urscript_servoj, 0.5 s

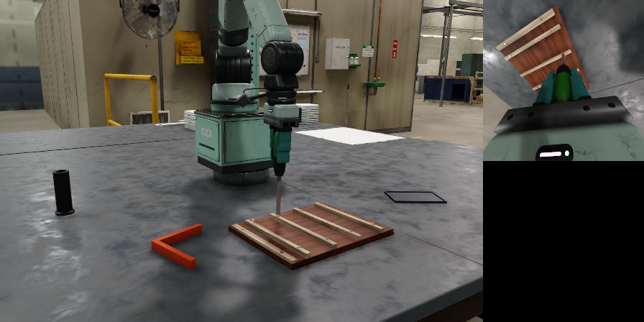R joints 30 36 20 116 -22 32 -73, 419 -134 175, 0 0 -100, -98 20 0, 29. Camera 1164 -663 371, -85 48 -22, 50 87 0
servoj([0.5181, 0.6287, 0.3433, 2.0185, -0.3811, 0.5532, -1.2731])
rq_move(176)

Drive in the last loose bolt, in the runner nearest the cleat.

servoj([0.5504, 0.6096, 0.3600, 2.0051, -0.3663, 0.5880, -1.3040])
rq_move(254)
